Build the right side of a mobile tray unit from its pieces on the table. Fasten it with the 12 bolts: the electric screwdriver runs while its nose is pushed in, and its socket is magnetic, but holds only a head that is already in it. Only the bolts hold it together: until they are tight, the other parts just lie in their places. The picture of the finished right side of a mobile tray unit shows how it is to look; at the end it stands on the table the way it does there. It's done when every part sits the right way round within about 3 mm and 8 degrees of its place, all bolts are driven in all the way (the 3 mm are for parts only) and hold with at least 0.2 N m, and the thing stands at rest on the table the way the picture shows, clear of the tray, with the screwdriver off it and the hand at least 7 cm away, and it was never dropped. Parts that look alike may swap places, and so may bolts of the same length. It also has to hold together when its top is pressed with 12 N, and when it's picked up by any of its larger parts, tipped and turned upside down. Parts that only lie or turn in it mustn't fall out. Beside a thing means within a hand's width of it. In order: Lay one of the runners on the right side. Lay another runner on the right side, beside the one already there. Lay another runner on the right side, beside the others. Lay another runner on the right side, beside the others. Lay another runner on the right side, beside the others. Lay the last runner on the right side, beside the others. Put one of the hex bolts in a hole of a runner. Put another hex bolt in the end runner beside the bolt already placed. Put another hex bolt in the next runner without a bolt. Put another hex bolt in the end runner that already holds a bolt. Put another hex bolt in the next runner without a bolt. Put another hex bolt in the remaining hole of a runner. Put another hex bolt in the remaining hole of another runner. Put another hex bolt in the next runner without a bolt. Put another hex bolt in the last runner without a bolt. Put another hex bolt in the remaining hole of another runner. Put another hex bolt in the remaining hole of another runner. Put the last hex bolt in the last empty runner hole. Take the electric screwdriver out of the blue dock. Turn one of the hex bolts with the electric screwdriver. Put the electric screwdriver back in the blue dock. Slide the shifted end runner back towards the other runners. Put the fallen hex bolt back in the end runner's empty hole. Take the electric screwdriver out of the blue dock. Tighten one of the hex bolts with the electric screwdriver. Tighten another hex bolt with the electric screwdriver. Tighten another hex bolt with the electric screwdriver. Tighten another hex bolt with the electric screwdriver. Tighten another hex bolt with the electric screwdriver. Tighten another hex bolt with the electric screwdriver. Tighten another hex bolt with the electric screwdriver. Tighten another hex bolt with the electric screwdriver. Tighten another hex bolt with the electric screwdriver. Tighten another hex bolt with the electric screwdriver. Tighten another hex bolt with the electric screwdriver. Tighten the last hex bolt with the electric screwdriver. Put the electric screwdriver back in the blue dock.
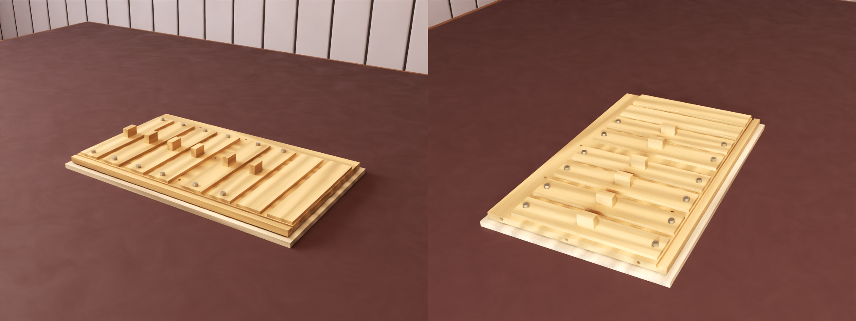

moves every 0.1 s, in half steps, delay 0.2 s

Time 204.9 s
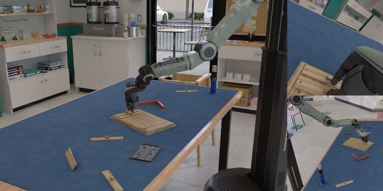C517 R479647681492600500452496588003t519540649i521572651m508552589r487548580e581567677

hold
R500500500
hold
R499506498503500501500t500499500i500501500
R501510497507500501500
R503516496509500500500
R503522496509500500500
R499516498
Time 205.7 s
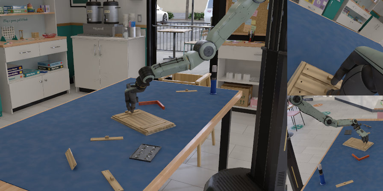C517 R479649681491600503452493588004t519540649i521573651m508552590r487548580e580566676

R500510500t500502500i500497500
Rt500506500i500493500
hold
R500500500t500506500i501493500
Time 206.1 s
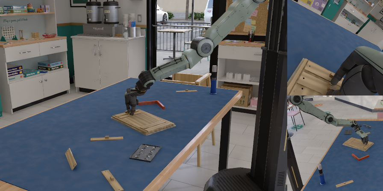C517 R479652681491599507452490587004t519539649i521572651m508552590r487548580e576561674

Rt500502499i501496499
Rt501506498i502491497m500500499r500500499
Rt501511496i502487495m500499496r500500496
R500498500t501514496i502486495
